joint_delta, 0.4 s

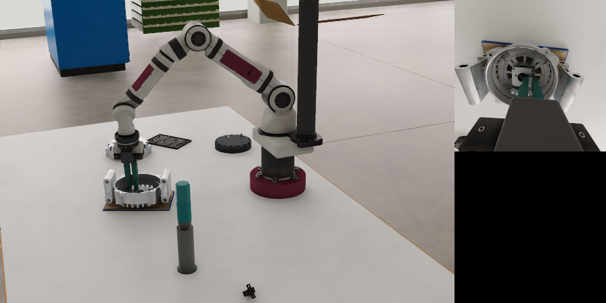R joints 7 45 93 -23 52 -81, 429 -82 809, -5 -10 -99, 92 -39 0, 7. Camera 748 1583 1561, -32 -87 -36, -93 36 -2

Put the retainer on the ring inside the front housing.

R495512502494482526493
